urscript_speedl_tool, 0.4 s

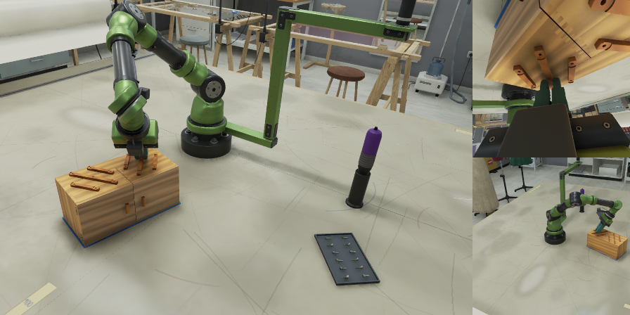R -207 452 767, -7 82 57, -99 0 -13, 8. Camera 1348, 3 51 86, 100 -6 0

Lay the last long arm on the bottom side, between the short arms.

speedl(in_tool([0.004, -0.003, 0.005, 0.00, 0.00, 0.00]), a=5)
rq_move(239)
